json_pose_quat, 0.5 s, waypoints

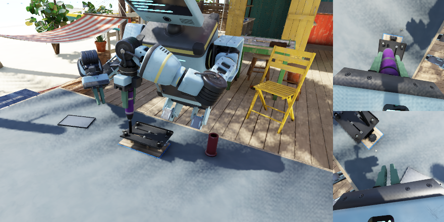R 446 -203 121, 28 47 -84, 86 -51 0, 11. L 501 0 192, 0 -5 -100, -100 0 0, 33. Base. Camera 1107 476 566, -78 -40 -47, -47 88 4
{"right": {"position": [0.446, -0.203, 0.121], "rotation": [0.142, -0.831, -0.477, -0.248], "gripper": 0.011}, "left": {"position": [0.501, 0.000, 0.192], "rotation": [0.017, 0.706, -0.708, 0.016], "gripper": 0.033}, "base": [0.000, 0.000, 0.000]}

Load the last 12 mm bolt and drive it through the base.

{"right": {"position": [0.447, -0.203, 0.121]}, "left": {"position": [0.502, 0.000, 0.186], "gripper": 0.000}}
